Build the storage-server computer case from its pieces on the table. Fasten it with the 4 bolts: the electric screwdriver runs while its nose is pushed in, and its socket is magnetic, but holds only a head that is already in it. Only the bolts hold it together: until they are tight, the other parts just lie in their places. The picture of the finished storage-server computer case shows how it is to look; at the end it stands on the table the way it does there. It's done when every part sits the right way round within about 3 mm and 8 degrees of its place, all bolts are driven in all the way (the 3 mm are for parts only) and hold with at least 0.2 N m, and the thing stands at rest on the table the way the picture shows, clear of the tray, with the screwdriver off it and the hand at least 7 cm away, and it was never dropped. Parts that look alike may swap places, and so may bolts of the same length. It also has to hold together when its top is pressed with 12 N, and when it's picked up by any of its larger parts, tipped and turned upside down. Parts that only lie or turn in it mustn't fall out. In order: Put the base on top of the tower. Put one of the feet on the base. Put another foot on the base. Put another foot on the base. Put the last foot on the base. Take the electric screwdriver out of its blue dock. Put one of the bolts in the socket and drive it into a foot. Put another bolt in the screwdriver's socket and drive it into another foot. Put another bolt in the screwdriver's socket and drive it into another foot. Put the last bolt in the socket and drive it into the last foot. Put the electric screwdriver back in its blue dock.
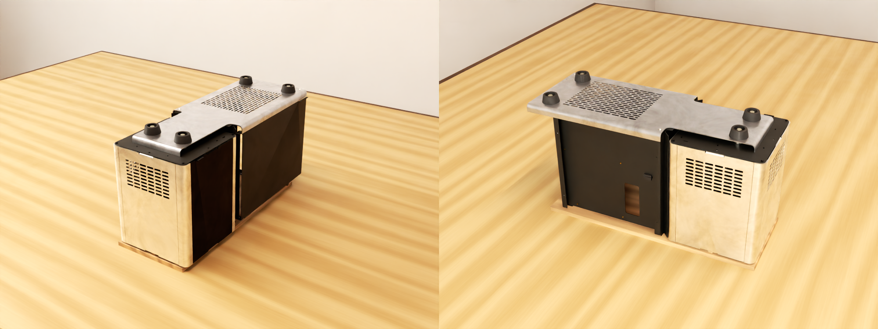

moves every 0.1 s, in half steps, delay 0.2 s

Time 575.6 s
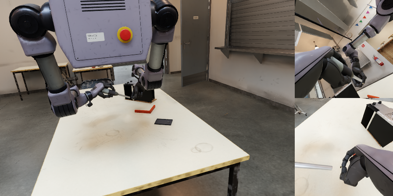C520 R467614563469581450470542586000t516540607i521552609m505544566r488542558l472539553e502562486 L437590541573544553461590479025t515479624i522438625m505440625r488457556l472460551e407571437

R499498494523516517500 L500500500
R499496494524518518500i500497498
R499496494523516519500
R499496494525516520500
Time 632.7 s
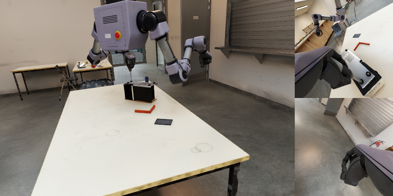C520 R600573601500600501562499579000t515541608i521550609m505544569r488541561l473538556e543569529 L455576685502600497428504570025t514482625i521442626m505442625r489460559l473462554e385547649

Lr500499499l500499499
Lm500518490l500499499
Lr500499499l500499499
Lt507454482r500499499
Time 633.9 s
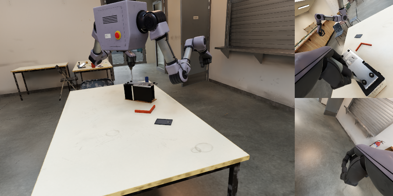C520 R600573601500600501562499579000t515541608i521550609m505544569r488541561l473538556e543569529 L458572687502600496427504568025t514482624i521442626m505442625r488457555l472460551e390547651

L556490546502490499500
L557490543503490501500
L559490538503488501500
L561488534503488501500
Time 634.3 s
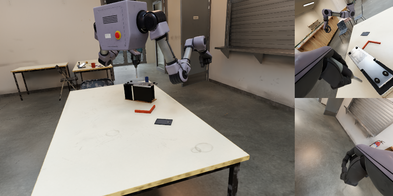C520 R600573601501600501562499579000t515541608i521550609m505544569r488541561l473538556e543569529 L470570696503600496422505563025t514482624i521442626m505442625r488457555l472460551e408552655

L562488531503490501500
L565486529502490499500
L568486526502490499500
L566486522503490501500
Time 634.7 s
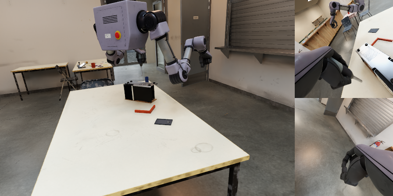C520 R600573601500600500562499579000t515541608i521550609m505544569r488541561l473538556e543569529 L483568703503600497417504556025t514482624i521442626m505442625r488457555l472460551e426552657

L568486521503490501500
L566486518503488501500
L566486515502488499500i498524489
L563486510502490499500
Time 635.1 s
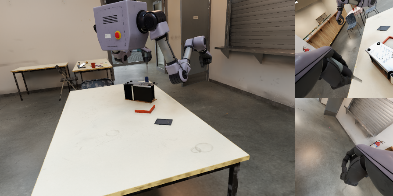C520 R600573601500600500562499579000t515541608i521550609m505544569r488541561l473538556e542569529 L497566708503600497414504550025t514482624i521442626m505442625r488457555l472460551e442548658

L566486506503490501500
L567486505503490501500m500518491
L568488502502490499500
L570488497502490499500
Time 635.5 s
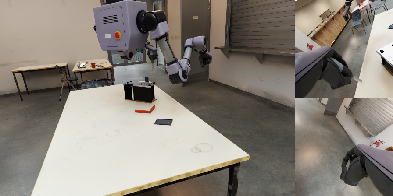C520 R600573601500600501562499579000t515541608i521550609m505544569r488541561l473538556e543569529 L511563710503600498410504543025t514482624i521442626m505442625r488457555l472460551e454543658

L570486490500488500500m500518490
L573482486500488500500
L569484483503490501500
L565486481503490501500
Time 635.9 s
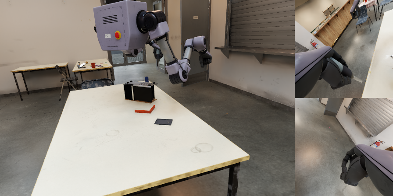C520 R600573601500600500562499579000t515541608i521550609m505544569r488541561l473538556e542569529 L526561709503600498407504536025t514482624i521442626m505442625r488457555l472460551e465538655

L557488479502490499500
L543490482502492499500
L525494488
hold
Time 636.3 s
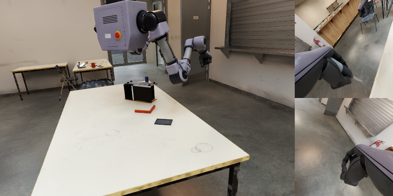C520 R600573601500600500562499579000t515541608i521550609m505544569r488541561l473538556e543569529 L539558705503600499404503529025t514482624i521442626m505442625r488457555l472460551e475534651

L503498498
L500498500
hold
hold
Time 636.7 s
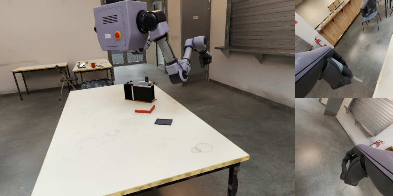C520 R600573601500600501562499579000t515541608i521550609m505544569r488541561l473538556e543569529 L543558703503600500404503527025t514482624i521442626m505442625r488457555l472460551e477534649

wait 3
B495500506
B485499519
B471498535
B459497550
B451496560
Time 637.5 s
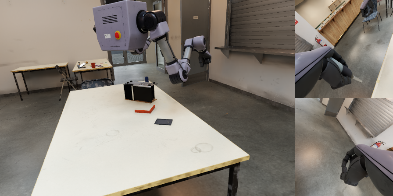C520 R600573602500600501561499579000t515541608i521550609m505544569r488541561l473538556e542569529 L541558703503600500404503526025t514482624i521442626m505442625r488457555l472460551e473534647

B444494569
B442494571
B442494572
B445494568
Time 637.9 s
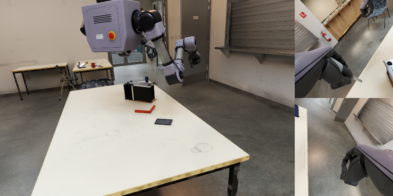C520 R578573607500600500546500589000t515541608i521550609m505544569r488541561l473538556e535569526 L502558697503600501400503509025t514482624i521442626m505442625r488457555l472460551e448534631

B452495560
B462496548
B473497534
B485499519
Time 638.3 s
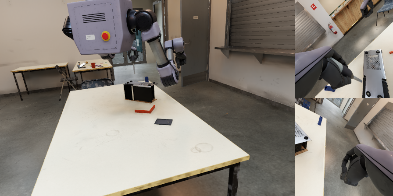C520 R556573609500600500529500596000t515541608i521550609m505544569r488541561l473538556e528569521 L465558683503600501401503490025t514482624i521442626m505442625r488457555l472460551e421534606

hold
hold
hold
hold
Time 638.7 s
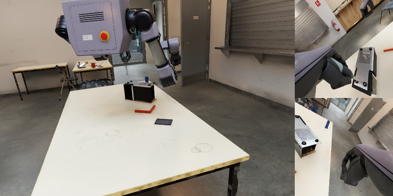C520 R546573608500600500520499598000t515541608i521550609m505544569r488541561l473538556e526569519 L449558674503600501402503482025t514482624i521442626m505442625r488457555l472460551e414534597

hold
hold
hold
hold
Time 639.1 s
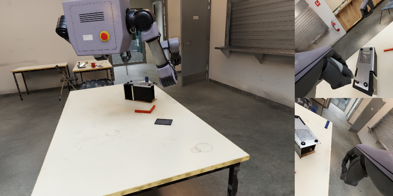C520 R546573609500600501521499598000t515541608i521550609m505544569r488541561l473538556e526569519 L449558675503600501402503482025t514482624i521442626m505442625r488457555l472460551e414534597

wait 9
L498510501
L499538503
L499562503
L499568503
L499556503
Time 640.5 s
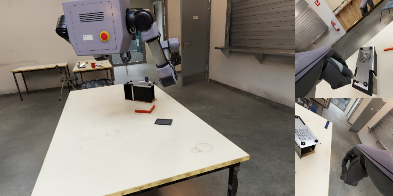C520 R546573609500600501520499598000t515541608i521550609m505544569r488541561l473538556e526569519 L449560675503600501402503482025t514482624i521442626m505442625r488457555l472460551e413535597

L500526500
hold
hold
Lm500517491
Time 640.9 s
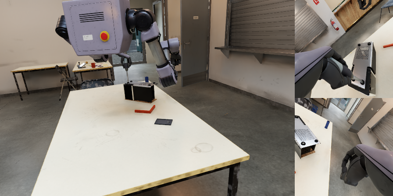C520 R546573609500600501520499598000t515541608i521550609m505544569r488541561l473538556e526569519 L449573675503600501402503482025t514482624i521442626m505442625r488457555l472460551e413537595

hold
hold
hold
hold
hold
hold
Li498524488
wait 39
L499498503
L496498505i498524489
L497500502
L497502499
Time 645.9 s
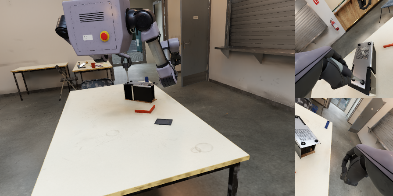C520 R546573609500600501520499598000t515541608i521550609m505544569r488541561l473538556e526569519 L449573676503600501402503482025t514482624i521442626m505442625r488457555l472460551e413537595

L501504497
L500504500
L500502500
L500500500
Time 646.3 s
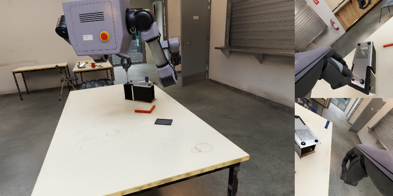C520 R546573609500600501520499598000t515541608i521550609m505544569r488541561l473538556e526569519 L448574675503600501402503482025t514482624i521442626m505442625r488457555l472460551e412537595

L500502500
L500502500
L500502500
L500498500
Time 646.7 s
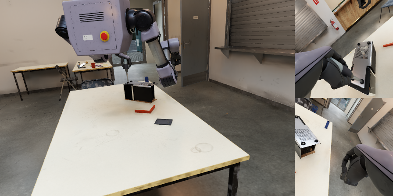C520 R546573609500600501520499598000t515541608i521550609m505544569r488541561l473538556e526569519 L448574675503600501402503482025t514482624i521442626m505442625r488457555l472460551e412538595

hold
hold
hold
hold
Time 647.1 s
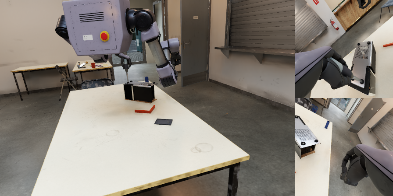C520 R546573609500600501520499598000t515541608i521550609m505544569r488541561l473538556e526569519 L448574675503600501402503482025t514482624i521442626m505442625r488457555l472460551e412538595

hold
hold
hold
hold
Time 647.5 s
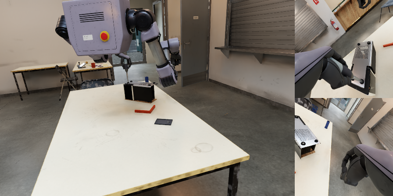C520 R546573609500600501520499598000t515541608i521550609m505544569r488541561l473538556e526569519 L448574675503600501402503482025t514482624i521442626m505442625r488457555l472460551e412538595

hold
hold
hold
hold
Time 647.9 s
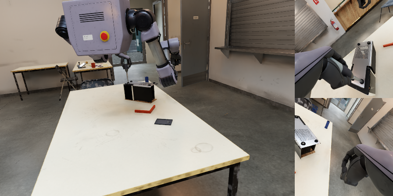C520 R546573609500600501520499598000t515541608i521550609m505544569r488541561l473538556e526569519 L448574675503600501402503482025t514482624i521442626m505442625r488457555l472460551e412538595

hold
hold
hold
hold
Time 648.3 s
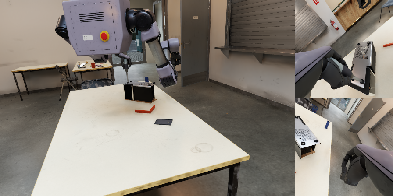C520 R546573609500600501520499598000t515541608i521550609m505544569r488541561l473538556e526569519 L448574675503600501402503482025t514482624i521442626m505442625r488457555l472460551e412538595

hold
hold
hold
hold
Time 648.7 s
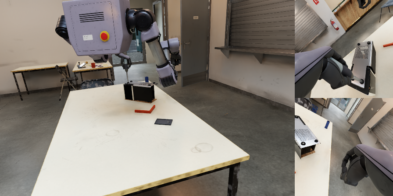C520 R546573609500600501520499598000t515541608i521550609m505544569r488541561l473538556e526569519 L448574675503600501402503482025t514482624i521442626m505442625r488457555l472460551e412538595

hold
hold
hold
hold
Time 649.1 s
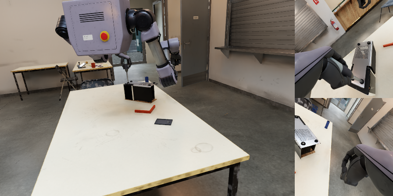C520 R546573609500600501520499598000t515541608i521550609m505544569r488541561l473538556e526569519 L448574675503600501402503482025t514482624i521442626m505442625r488457555l472460551e412538595

hold
hold
hold
hold
